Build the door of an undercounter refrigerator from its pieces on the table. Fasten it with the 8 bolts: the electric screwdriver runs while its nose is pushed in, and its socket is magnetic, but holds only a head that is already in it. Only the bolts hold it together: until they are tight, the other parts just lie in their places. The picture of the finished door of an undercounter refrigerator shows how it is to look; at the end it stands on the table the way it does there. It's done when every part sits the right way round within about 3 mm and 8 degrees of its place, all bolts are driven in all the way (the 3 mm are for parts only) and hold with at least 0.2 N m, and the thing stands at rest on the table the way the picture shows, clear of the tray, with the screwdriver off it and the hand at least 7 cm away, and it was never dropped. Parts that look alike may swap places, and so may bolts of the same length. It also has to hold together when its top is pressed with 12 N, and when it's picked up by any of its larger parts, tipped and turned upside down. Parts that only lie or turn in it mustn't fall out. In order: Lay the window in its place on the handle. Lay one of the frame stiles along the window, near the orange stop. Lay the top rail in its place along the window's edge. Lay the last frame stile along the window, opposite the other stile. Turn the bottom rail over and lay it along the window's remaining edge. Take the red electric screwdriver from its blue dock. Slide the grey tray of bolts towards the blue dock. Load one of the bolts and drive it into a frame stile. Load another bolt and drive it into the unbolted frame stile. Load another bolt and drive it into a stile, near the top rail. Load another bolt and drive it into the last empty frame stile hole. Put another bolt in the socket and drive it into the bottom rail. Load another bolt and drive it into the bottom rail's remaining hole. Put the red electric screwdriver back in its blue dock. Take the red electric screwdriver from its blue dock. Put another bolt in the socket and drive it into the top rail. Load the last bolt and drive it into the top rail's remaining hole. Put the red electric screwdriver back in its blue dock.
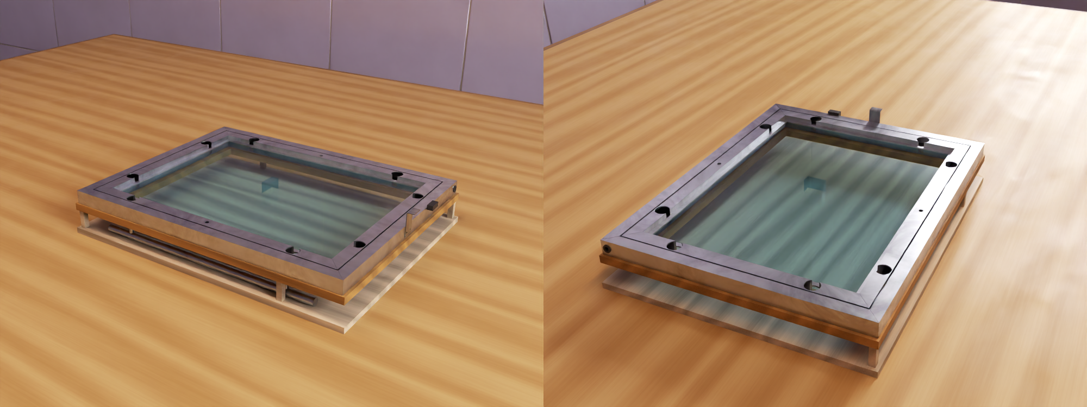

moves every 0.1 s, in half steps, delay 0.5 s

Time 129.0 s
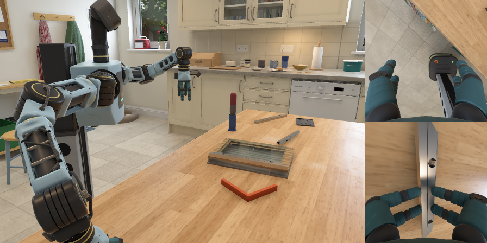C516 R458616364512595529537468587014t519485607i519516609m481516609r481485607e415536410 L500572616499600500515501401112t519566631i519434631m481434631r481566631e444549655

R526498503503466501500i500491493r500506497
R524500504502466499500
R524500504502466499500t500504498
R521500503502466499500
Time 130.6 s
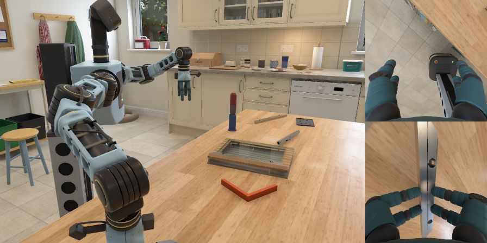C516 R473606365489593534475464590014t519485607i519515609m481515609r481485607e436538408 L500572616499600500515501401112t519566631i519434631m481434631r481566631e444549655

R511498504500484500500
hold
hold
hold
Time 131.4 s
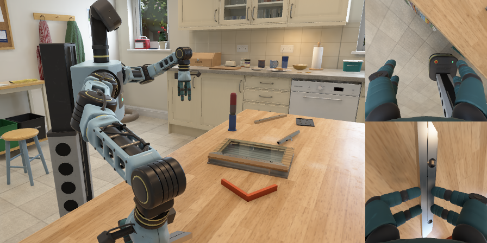C516 R480606366477592531449462577014t519485607i519515608m481515609r481485607e447541410 L500572616499600500515501401112t519566631i519434631m481434631r481566631e444549655

hold
B502502502
B509509511
Rr500506498 B519520524
B527530535
B530534538
B526530533
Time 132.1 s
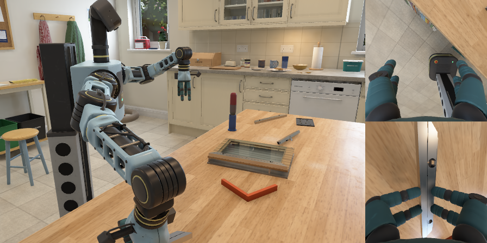C516 R480606365477592531449462577014t519485607i519515608m481515609r481485607e447541410 L500572616499600500515501401112t519566631i519434631m481434631r481566631e444549655

B517518521
B509508511
Ri500490492m500490491 B512510514
Rt500503499 B522519527
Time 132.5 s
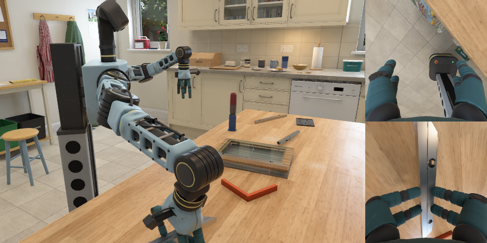C516 R499606382475592529443462573014t519485607i519515608m481515609r481485607e460541421 L501572633499600500522501403112t519566631i519434631m481434631r481566631e442549666

B531527537
B533529539
B528525532
B516514519
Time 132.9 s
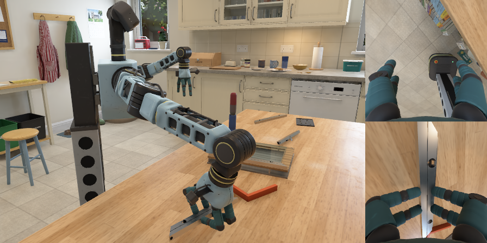C516 R513606396474592527439462570014t519485607i519515608m481515609r481485607e475541435 L500572647499600500528500404112t519566631i519434631m481434631r481566631e439549678

R489504487502500499500 B509507511
B515509517
B527518530
B536524539
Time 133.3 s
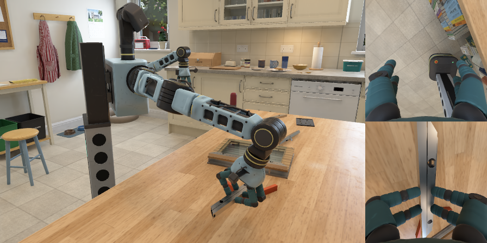C516 R539605422470592524432462563014t519485608i519515608m481515608r481485608e493541454 L500573671498600499538500407112t519566631i519434631m481434631r481566631e435549692

B537524539
B529519531
B515510517
B510505511
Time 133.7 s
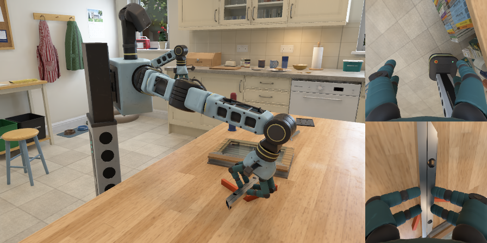C516 R548606432470592524429462559014t519485608i519515608m481515608r481485608e503541465 L496570677499600501543501410112t519566631i519434631m481434631r481566631e432549700

B518508518
B532515530
B540519538
B539519537
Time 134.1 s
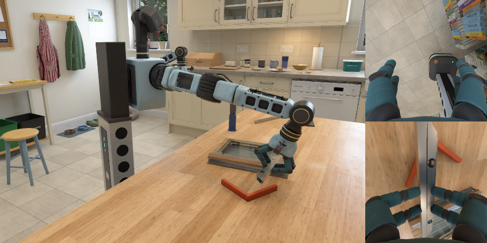C516 R572605463467592519423462552014t519485608i519515608m481515608r481485608e523541488 L495573702498600499552500414112t519566631i519434631m481434631r481566631e428549714

B530514528
B515507513
hold
hold
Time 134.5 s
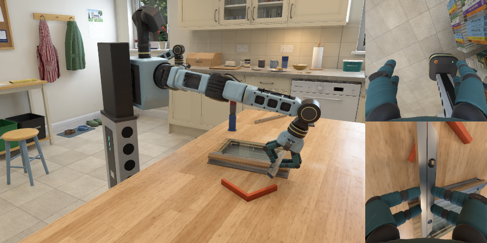C516 R585606478466592518420462546014t519485608i519515608m481515608r481485608e534541501 L492571711499600501557501418112t519566631i519434631m481434631r481566631e425549721

hold
hold
hold
hold
